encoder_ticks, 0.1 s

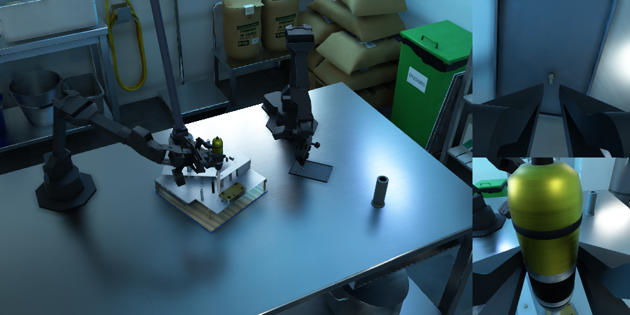R joints 40 17 88 79 47 86, 398 0 251, 2 95 -32, 100 -2 0, 34. L joints 23 -1 130 0 51 -107, 327 357 37, 0 0 -100, 76 -65 0, 13. Camera 1635 -504 1308, -71 32 -63, 42 91 -1
2499,2243,3055,2945,2585,3026,34,2310,2037,3524,2045,2628,827,13

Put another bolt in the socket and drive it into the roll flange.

2499,2243,3055,2946,2585,3025,29,2310,2037,3524,2046,2626,827,13
